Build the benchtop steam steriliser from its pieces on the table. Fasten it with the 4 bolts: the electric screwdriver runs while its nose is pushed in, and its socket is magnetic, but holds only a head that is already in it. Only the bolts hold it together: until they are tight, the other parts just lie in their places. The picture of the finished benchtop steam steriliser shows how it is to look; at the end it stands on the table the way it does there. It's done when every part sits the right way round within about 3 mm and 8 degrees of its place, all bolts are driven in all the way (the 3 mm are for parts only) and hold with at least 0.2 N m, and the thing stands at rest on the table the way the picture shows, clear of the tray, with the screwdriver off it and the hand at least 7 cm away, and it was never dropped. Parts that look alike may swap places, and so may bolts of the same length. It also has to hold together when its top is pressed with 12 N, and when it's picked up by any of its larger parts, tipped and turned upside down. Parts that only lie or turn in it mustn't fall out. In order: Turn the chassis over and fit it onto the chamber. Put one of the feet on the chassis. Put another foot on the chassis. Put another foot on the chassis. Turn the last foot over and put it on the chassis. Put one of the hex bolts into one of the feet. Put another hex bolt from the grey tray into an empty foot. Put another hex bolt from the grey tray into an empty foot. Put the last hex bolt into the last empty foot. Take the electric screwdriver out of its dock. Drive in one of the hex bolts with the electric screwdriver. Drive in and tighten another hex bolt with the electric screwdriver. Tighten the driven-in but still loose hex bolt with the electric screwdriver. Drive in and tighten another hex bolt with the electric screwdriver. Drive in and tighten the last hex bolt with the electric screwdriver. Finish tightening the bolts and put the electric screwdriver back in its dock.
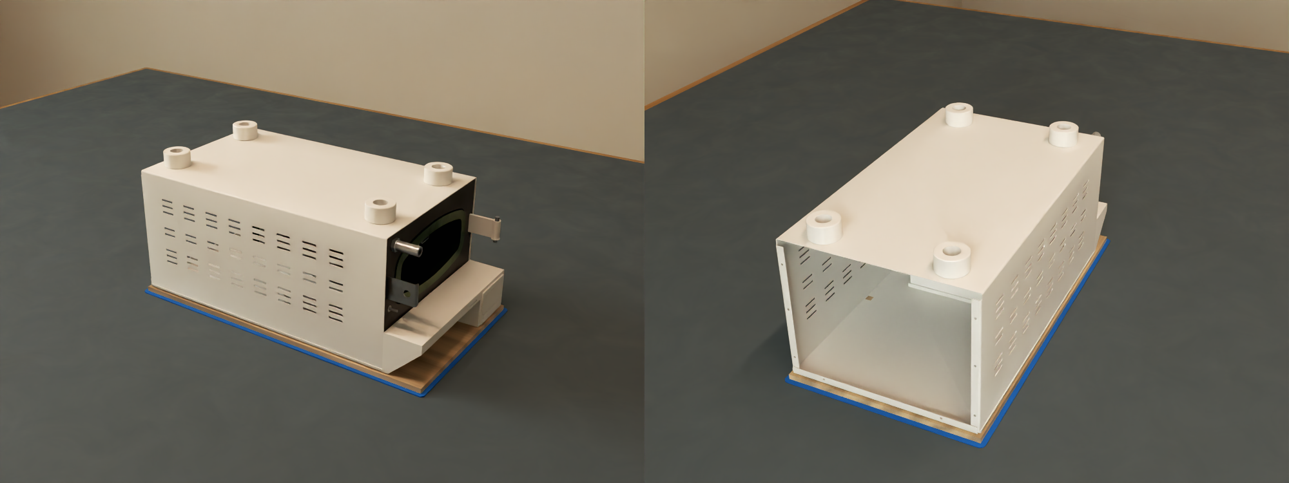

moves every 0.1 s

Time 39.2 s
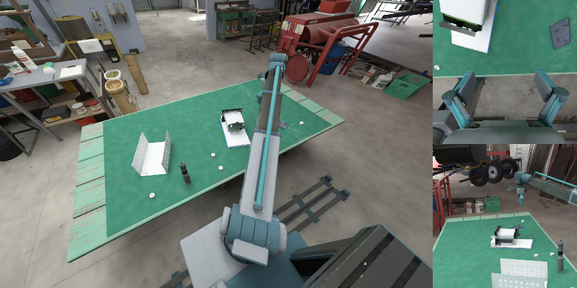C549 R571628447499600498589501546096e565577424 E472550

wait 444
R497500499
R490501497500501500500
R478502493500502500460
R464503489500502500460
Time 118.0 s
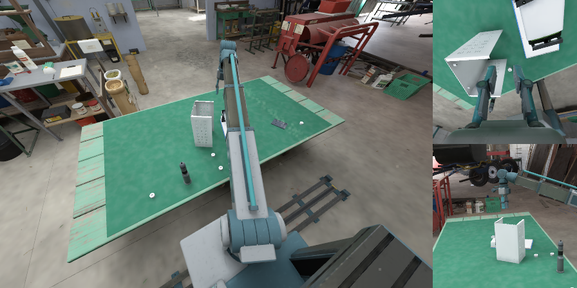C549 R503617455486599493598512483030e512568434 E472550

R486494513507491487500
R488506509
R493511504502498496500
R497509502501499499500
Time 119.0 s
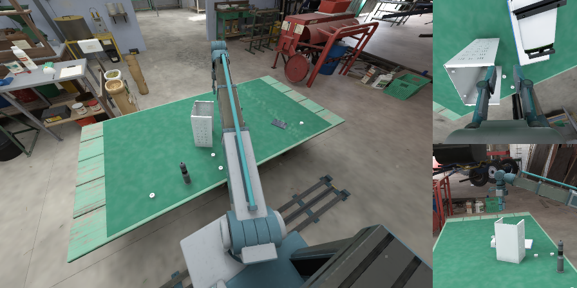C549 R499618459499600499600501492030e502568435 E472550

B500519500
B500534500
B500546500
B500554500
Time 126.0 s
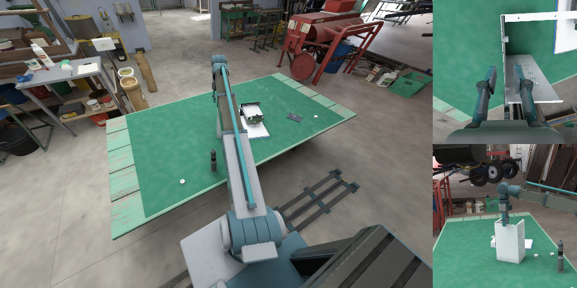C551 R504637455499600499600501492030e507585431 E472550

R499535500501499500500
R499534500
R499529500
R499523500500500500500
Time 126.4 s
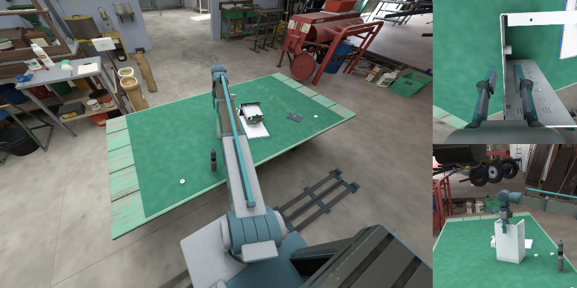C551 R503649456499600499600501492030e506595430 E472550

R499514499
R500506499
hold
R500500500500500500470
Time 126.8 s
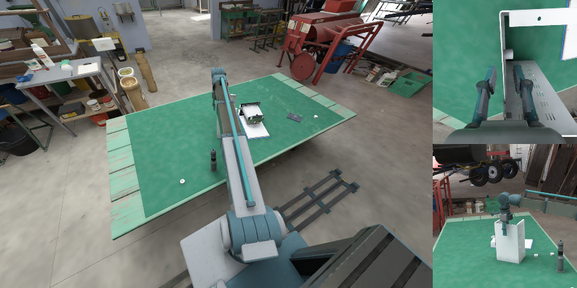C551 R503651455499600499600501492030e506598430 E472550

R500500500
hold
hold
hold
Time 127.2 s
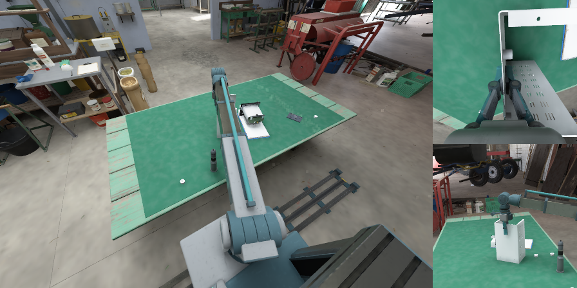C551 R503651455499600499600501492000e506598430 E472550

hold
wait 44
R500497501
R500492501
R501482501500500501500
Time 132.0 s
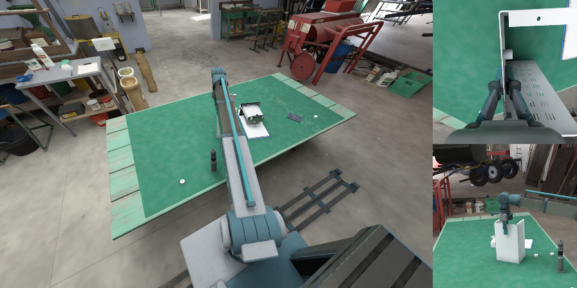C551 R503651455499600499600501492000e506598430 E472550

R504470500501500502500
R509460499503500505500
R516454499505500510500
R522456498507500515500
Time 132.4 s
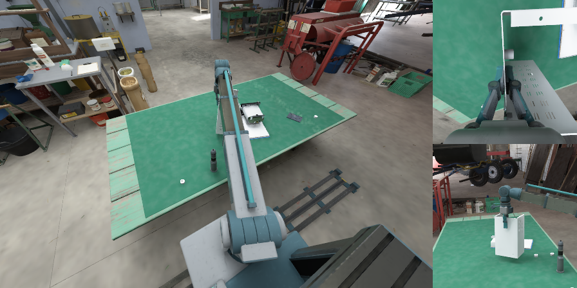C551 R506639455492600502599509492000e512588429 E472550

R528465497508501518500
R530475497509502519500
R530481498510503519500
R529485498510504518500
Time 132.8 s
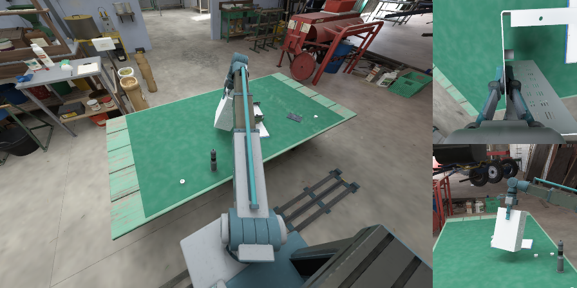C551 R516629455468594512594533493000e532582422 E472550

R529487497511505518500
R528488497511506518500
R529490497511507518500
R529492497511508517500
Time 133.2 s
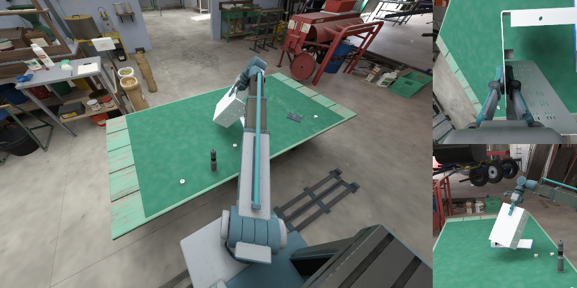C551 R526625454450582527584554493000e550584413 E472550

R530494497511509517500
R529495497511510517500
R529496496511510517500
R528497496511511517500
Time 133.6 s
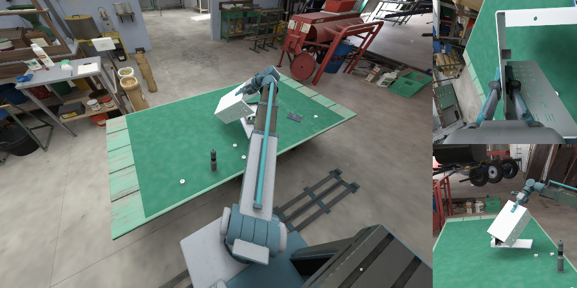C551 R536623453438566544570571492000e564591403 E472550

R528498497511512516500
R529499497511513515500
R529500497511513515500
R529501496510514515500
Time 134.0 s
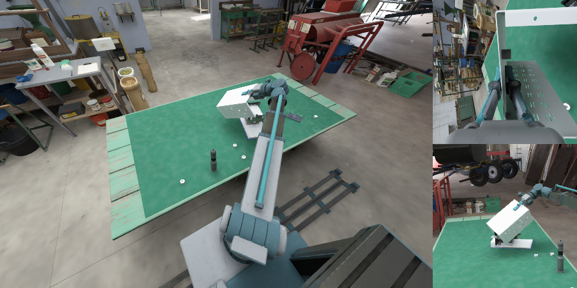C551 R545623452435549559556583493000e573601393 E472550

R528501497510515514500
R528502497509515514500
R527504497509515514500
R528505497508515514500
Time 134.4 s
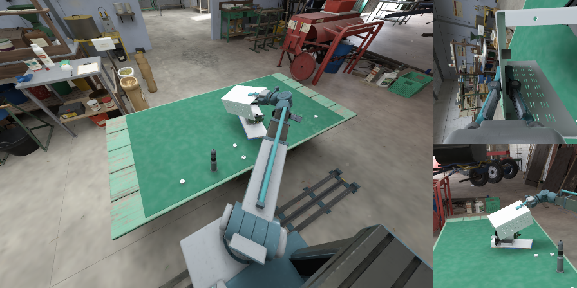C551 R555624451441530575539592494000e578611384 E472550

R527505497508516513500
R527505497508517513500
R528507497507517513500
R528509497507517513500
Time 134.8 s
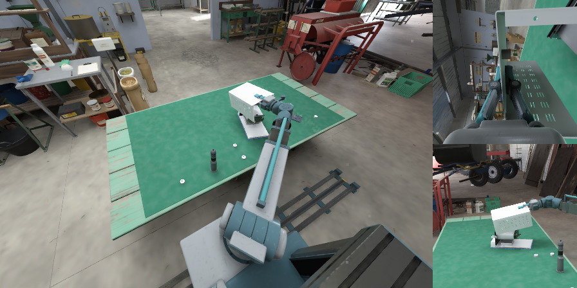C551 R565626450454513588522597497000e579621376 E472550

R528510497506517512500
R527512496506517512500
R525515496505516511500
R521518497504513510500
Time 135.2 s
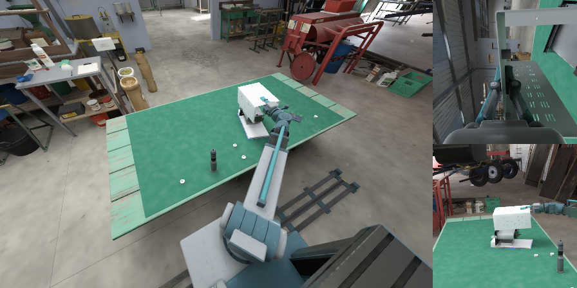C551 R576631449475500597506600501000e578630371 E472550

R514518499503509507500
R507514499502505504500
R503508499
hold
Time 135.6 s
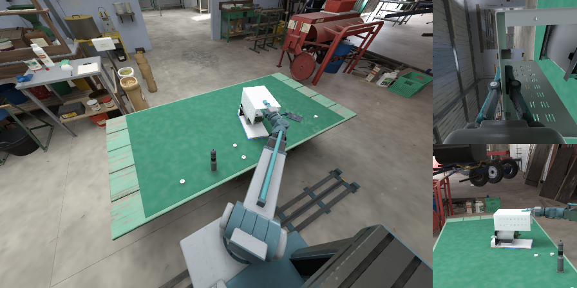C551 R579636448483497599499600503000e577636369 E472550

R500499500502500500500
hold
hold
R500498500502500500500
hold
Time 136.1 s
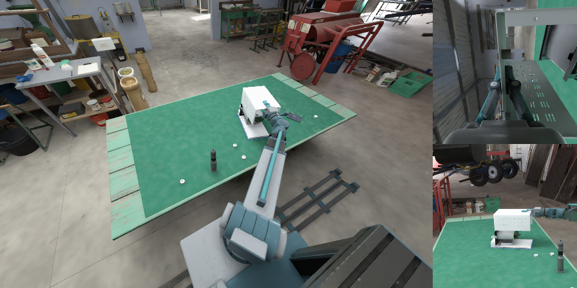C551 R580637448484497599499600503000e577636369 E472550

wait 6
R500499499502500500500
hold
hold
hold
R500498500
hold
hold
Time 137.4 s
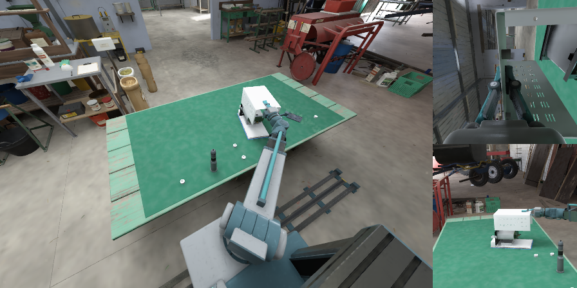C551 R580637448484496599499600504000e577636369 E472550

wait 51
R500501500
R500503500
R501504500
R501504500
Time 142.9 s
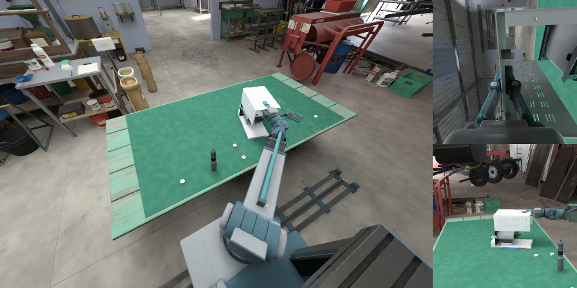C551 R580638448484496599499600504000e577637369 E472550

R500505500
R500505500
R500505500
R500505500
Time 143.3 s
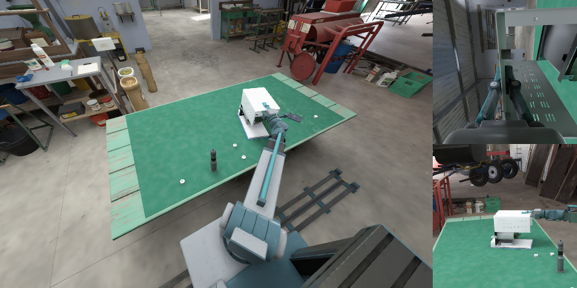C551 R580640449484496599499600504000e577639369 E472550

R499505500
R499505500
R499505499
R500504499
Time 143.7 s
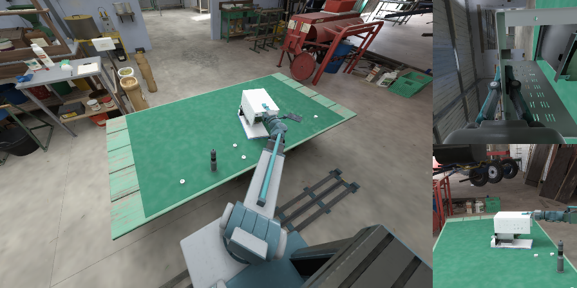C551 R580643449484496599499600504000e577641370 E472550

hold
R500500500
hold
R500499500
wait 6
R500500499
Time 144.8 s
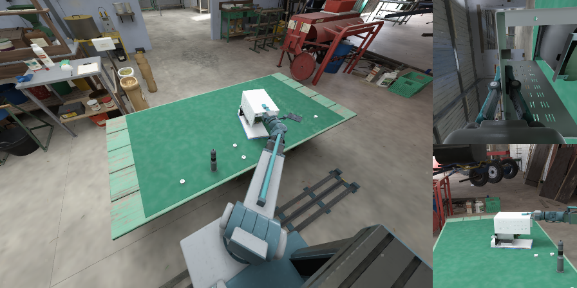C551 R580643449484496599499600504000e577642370 E472550

R500506499
R501513498502500500500
R501521498
R501526498503500501500
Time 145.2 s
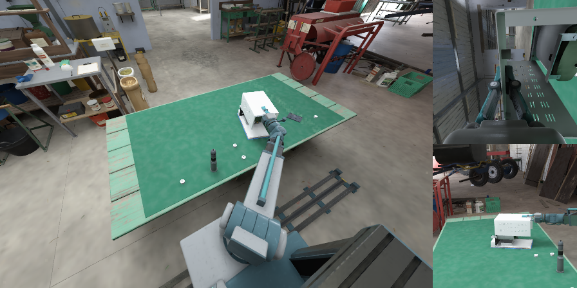C551 R580649448484495599499600505000e577646369 E472550

R501530499
R501531499
R500531500
R499529500
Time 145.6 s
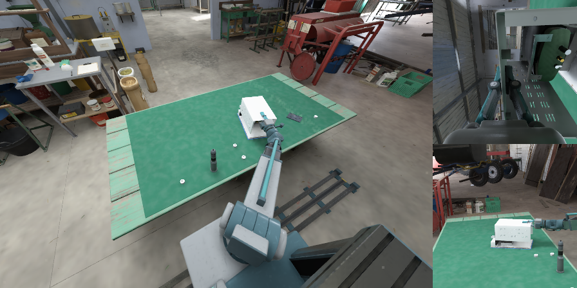C551 R580660448484494598498600506000e577656369 E472550

R499524500
R499518500
R500514500
R500511500
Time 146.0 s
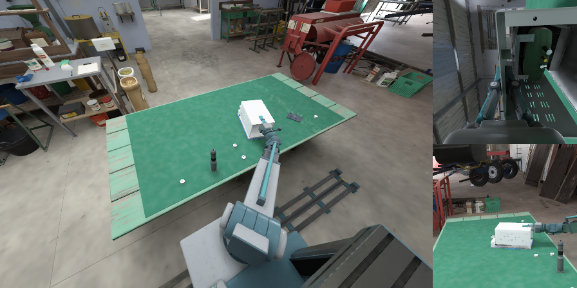C551 R580667448484494599498600506000e577662370 E472550

hold
hold
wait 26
R499499501
R499500503
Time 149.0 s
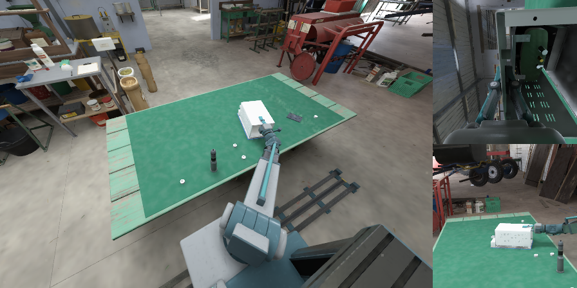C551 R580669448484494599498600505000e577663370 E472550

hold
R499501502502500500500
R499501500
R499501500
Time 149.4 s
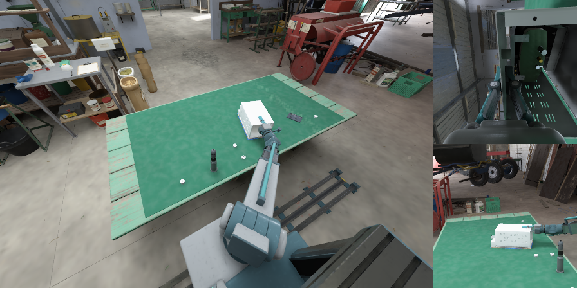C551 R580669449484494599498600505000e577664371 E472550

R499501500
R500501500
R500502501
R500502501
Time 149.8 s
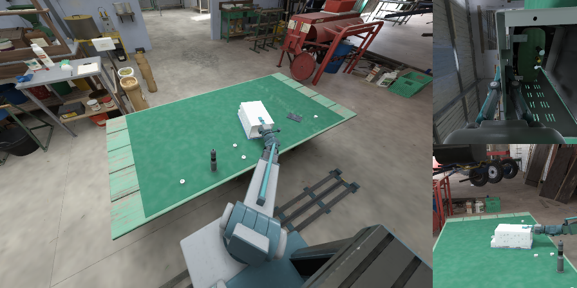C551 R580670449484494599498600506000e577665371 E472550

hold
R499501500
hold
hold
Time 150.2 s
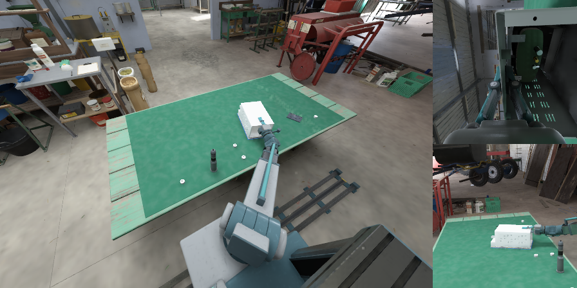C551 R580671449484494599498600505000e577666371 E472550

hold
R499499500
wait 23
R499500501
R499500501501500500500
R499501502500500500500
R499501502
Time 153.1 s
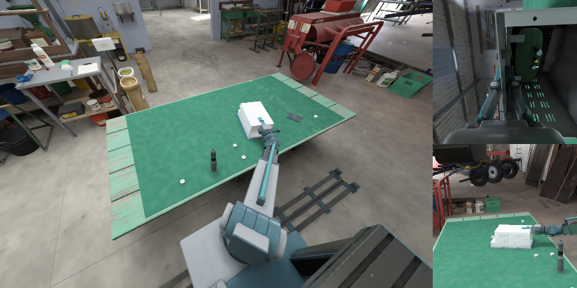C551 R580671449484496599499600504000e577665371 E472550

R499501502500500500500
hold
hold
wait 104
R499502501499500500520
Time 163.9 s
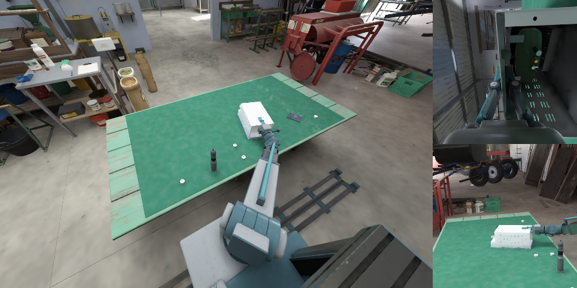C551 R580671450484496599499600503000e577665371 E472550

R499501501
hold
R501499495
R502499487
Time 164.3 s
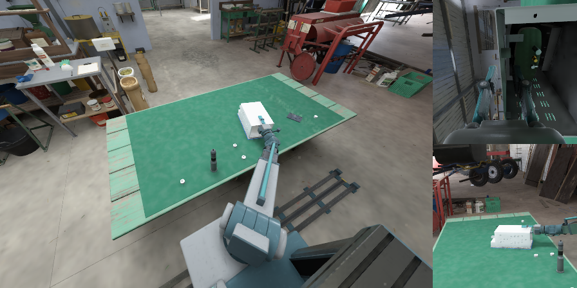C551 R580671449484497599499600503026e577665371 E472550

R504499474
R507499464
R508499456
R508498453
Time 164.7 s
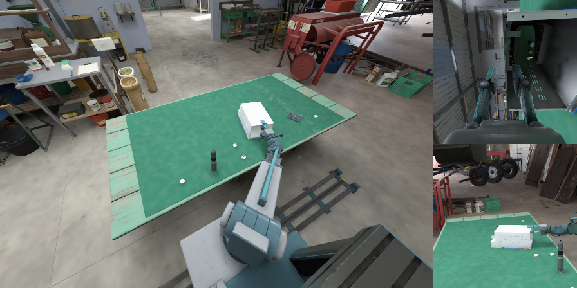C551 R582671436484497599499600503026e578664361 E472550

R507487458
R506472468
R503458482
R501453495
